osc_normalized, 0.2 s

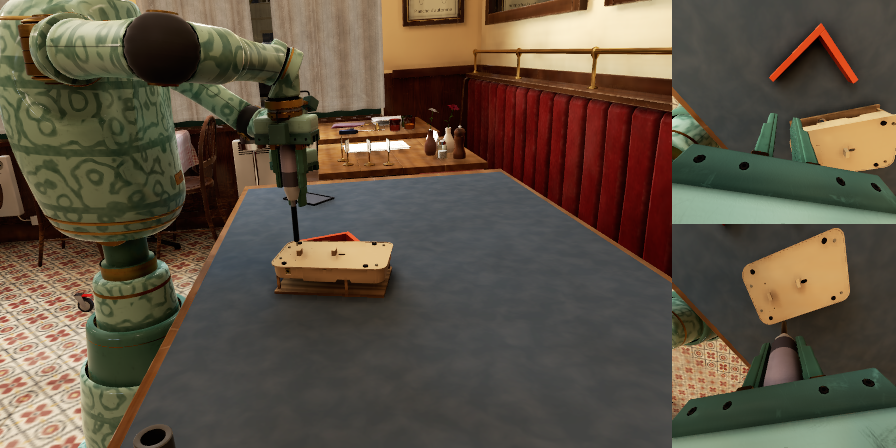R 413 -198 237, 1 2 -100, 94 -35 0, 33. L 410 19 138, 1 -1 -100, 77 -64 1, 20. Base. Camera 474 -1170 465, 2 95 -31, 100 -4 -6

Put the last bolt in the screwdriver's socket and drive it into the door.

[-0.037, 0.138, -0.063, 0.000, 0.000, 0.000, 0.57, -0.008, 0.303, -0.007, 0.006, 0.006, -0.138, 0.64, 0.000, 0.000, 0.000]
